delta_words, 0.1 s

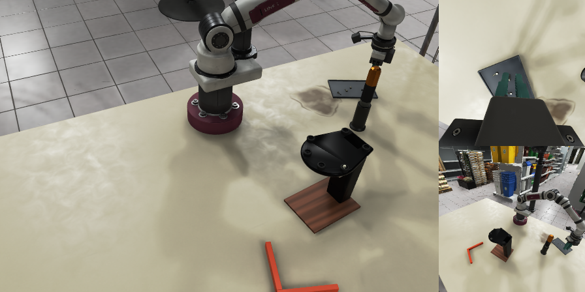R 510 831 1168, 0 100 0, -45 0 -89, 12. Camera 871, 2 69 72, 100 -2 0

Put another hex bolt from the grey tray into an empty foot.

R down 3 away 5 ccw 2
